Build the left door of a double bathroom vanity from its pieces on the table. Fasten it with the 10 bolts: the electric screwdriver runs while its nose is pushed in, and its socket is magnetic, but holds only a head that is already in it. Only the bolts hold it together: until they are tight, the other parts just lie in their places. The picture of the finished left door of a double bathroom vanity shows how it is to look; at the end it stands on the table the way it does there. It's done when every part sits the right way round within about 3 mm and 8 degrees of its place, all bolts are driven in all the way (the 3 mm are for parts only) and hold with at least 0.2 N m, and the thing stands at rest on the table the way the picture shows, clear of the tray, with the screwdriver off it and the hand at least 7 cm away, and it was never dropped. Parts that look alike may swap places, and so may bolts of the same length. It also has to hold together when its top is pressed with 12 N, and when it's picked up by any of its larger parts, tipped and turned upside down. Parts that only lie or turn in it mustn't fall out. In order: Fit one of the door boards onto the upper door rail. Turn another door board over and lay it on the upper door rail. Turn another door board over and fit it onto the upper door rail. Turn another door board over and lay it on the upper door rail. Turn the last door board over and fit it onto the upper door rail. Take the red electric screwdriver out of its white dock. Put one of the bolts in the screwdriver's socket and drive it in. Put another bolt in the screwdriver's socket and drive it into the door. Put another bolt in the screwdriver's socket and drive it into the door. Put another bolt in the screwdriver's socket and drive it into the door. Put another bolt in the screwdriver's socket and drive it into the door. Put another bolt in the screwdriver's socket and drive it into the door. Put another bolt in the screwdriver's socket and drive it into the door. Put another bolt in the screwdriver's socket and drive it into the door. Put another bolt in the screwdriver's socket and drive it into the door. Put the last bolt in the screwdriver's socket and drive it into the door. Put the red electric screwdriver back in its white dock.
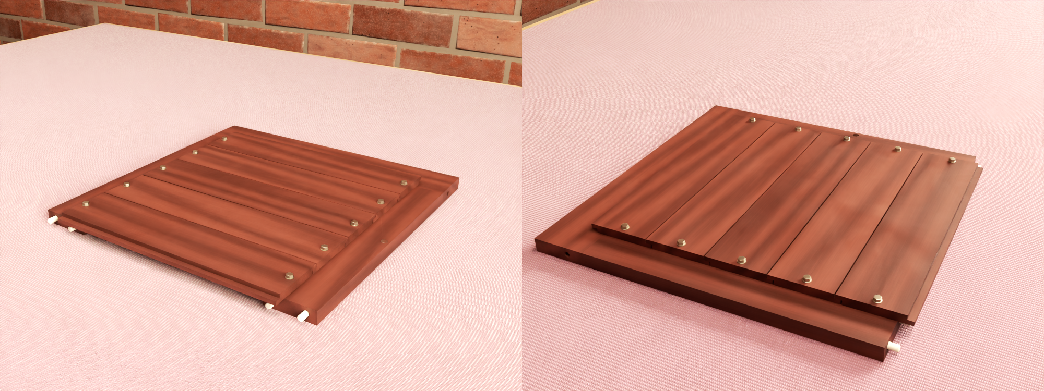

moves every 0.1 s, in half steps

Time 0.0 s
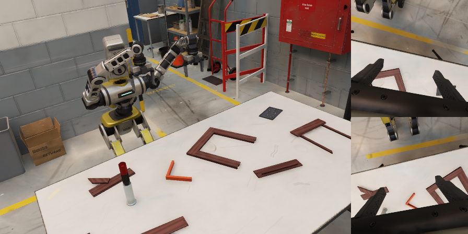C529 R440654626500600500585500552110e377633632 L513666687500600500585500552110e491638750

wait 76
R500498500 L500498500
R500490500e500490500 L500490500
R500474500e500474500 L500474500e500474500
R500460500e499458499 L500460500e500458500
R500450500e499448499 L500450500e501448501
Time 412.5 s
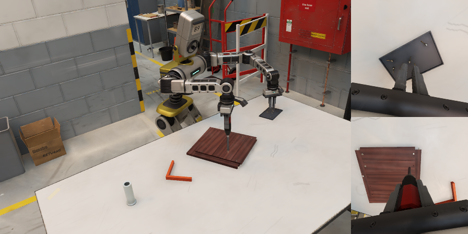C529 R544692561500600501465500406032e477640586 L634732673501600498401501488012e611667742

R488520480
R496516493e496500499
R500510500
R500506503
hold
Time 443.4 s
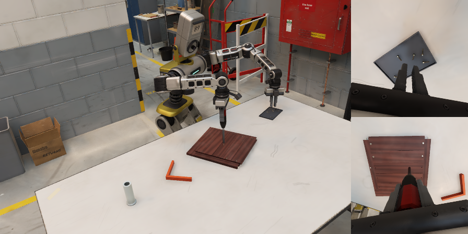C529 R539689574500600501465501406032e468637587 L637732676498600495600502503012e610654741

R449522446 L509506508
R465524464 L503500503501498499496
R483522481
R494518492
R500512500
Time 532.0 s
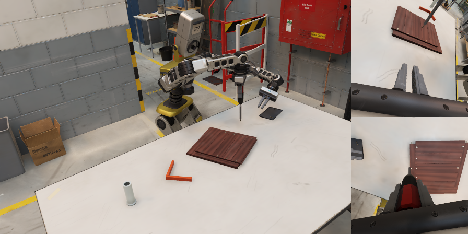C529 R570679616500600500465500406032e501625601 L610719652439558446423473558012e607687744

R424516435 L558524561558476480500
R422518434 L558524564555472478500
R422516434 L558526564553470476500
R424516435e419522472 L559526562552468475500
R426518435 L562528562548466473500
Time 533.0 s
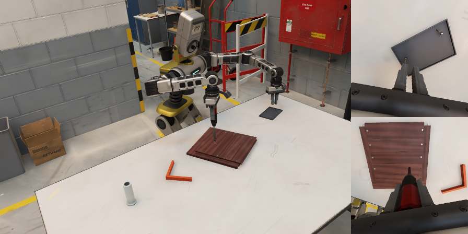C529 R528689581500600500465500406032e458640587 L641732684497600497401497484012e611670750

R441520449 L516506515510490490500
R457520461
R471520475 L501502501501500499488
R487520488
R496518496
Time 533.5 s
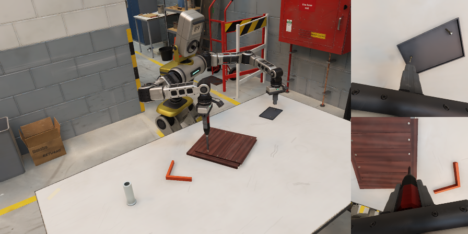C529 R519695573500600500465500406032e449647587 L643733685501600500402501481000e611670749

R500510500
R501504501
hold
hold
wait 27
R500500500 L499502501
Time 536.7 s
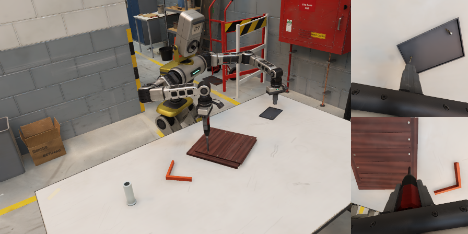C529 R519696573500600500465500406032e449648587 L643733685501600500402501482000e611670749

R503504497 L499510501
R504508496 L499518501
R500506500 L497526500
R496500504 L497528500
R500500503 L499522501
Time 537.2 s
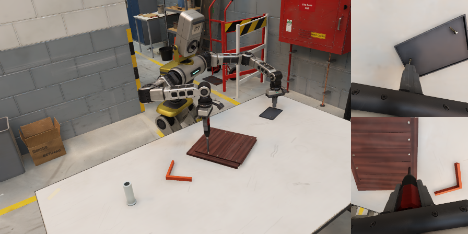C529 R519698573500600500465500406032e449648587 L642739685501600500402501482000e610672749

R503500500 L500514500
R500498497 L500510500
R497498497 L500510500
R499498501 L500506500
R502496504 L500504497
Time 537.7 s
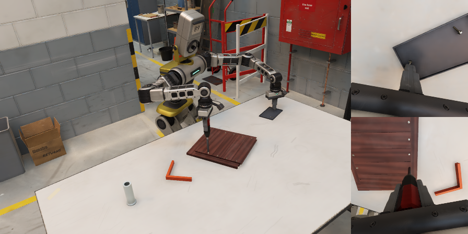C529 R519698573500600500465500406032e449648587 L642741685501600500402501482000e610674749

R501496501 L501502496
R500498497 L501500493
R497498500 L503500489
L503500486
R501498501 L503502486
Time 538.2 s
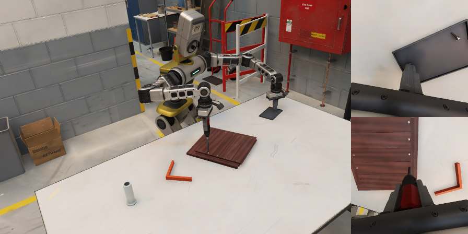C529 R519698573500600500465500406032e449649587 L643741682501600500402501482000e610674746

R504500501 L503502486
R501500499 L503502489
R497500497 L503500494
R499500499 L501498499
R501500501 L500490500
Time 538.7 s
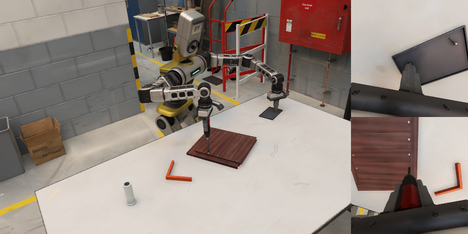C529 R519698573500600501465500406032e449649587 L643741680501600500402501482000e610674743

L499474501
L499462501
R500498500 L500464500
L500474500e501482501
hold
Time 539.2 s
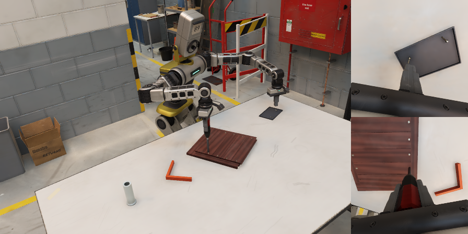C529 R520699573500600500465500406032e449649587 L643733680501600500402501482000e611670744

L500496500
hold
hold
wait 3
L500500500500500500514
R500500500 L500500500501500501508
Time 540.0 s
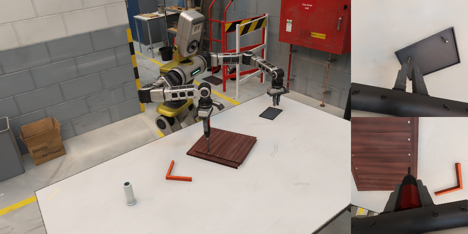C529 R520699573500600500465500406032e449649587 L643733680501600500402501482014e611670744

R499502499
R499502499
R499500499 L500500503
L500500503503500500500
R499498501
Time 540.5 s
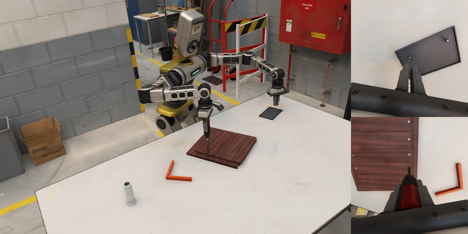C529 R519699573500600501465501406032e449649587 L643733680500600502402500482006e611670744

R500498503
Re501492501 L500500500501500501500
R503498500
R503500497
R500500497 L500500500
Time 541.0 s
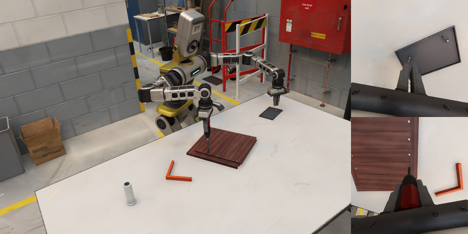C529 R520700573500600501465500406032e449648587 L643733680499600503402500482006e611669743

R497498497
R496498499
R499498501
R500498503
R503498503
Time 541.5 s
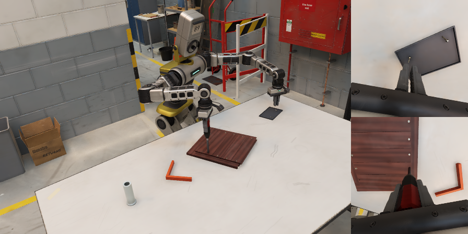C529 R519700573500600500465500406032e448648587 L643733680499600503402500482006e611669743

R504498498
hold
R500498497
R497498497
R499500499
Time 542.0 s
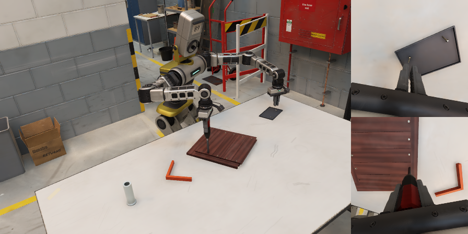C529 R519700572500600501465501406032e449648587 L643733680499600503402500482006e611669743

R499500501
hold
hold
hold
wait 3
R500504500
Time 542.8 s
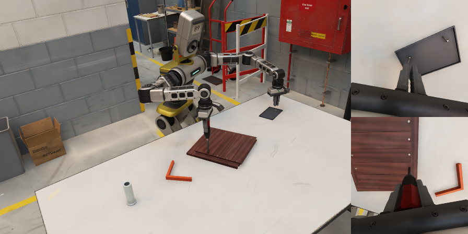C529 R519700573500600501465501406032e449649587 L643733680499600503402500482006e611669743

R500510500
R500514500
hold
R499510499
hold
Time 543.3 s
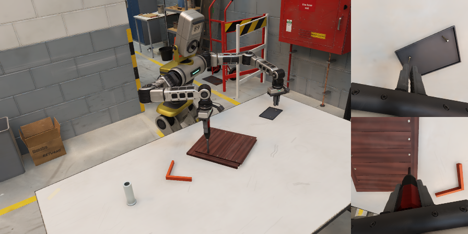C529 R519701573500600500465500406032e449649587 L643733680499600503402500482006e611669743

R500510500
hold
hold
R500510500
hold
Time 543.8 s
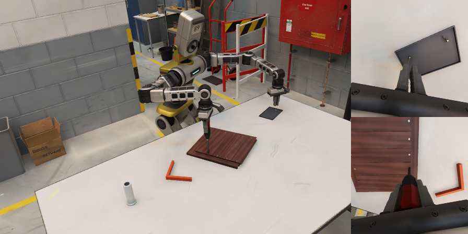C529 R520701573500600500465500406032e449649587 L643733680499600503402500482006e611669743

hold
hold
hold
hold
R500510500
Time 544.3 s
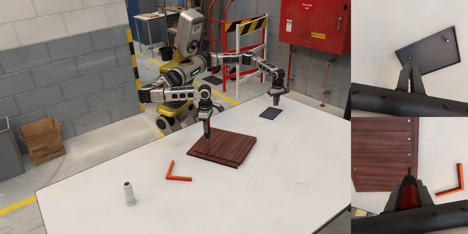C529 R520701573500600500465500406032e449649587 L643733680499600503402500482006e611669743

hold
hold
hold
R501510499
hold
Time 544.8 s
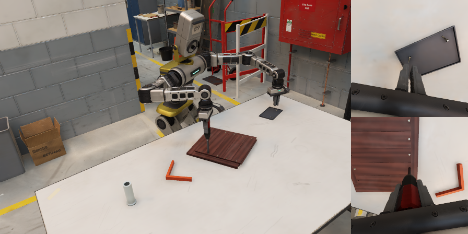C529 R520701573499600500465500406032e449649587 L643733680499600503402500482006e611669743

hold
hold
hold
hold
hold
